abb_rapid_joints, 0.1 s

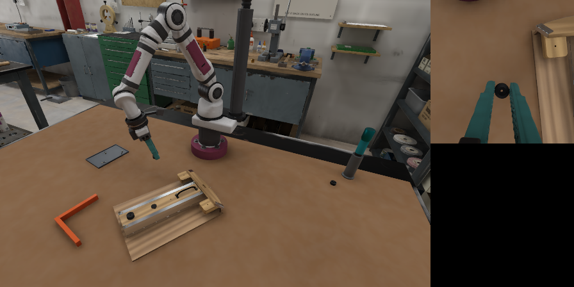R joints 29 25 120 -9 58 -5, 249 -112 101, -20 21 -96, 70 71 1, 21. Camera 785 337 599, -78 -30 -55, -39 92 4
MoveAbsJ [28.7,25.4,120.4,-9.1,58.4,-5.0], vmax, fine, tool0;
g_MoveTo 20.9;

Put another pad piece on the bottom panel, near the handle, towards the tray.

MoveAbsJ [22.5,22.5,125.8,0.8,53.8,6.6], vmax, fine, tool0;
g_MoveTo 15.0;
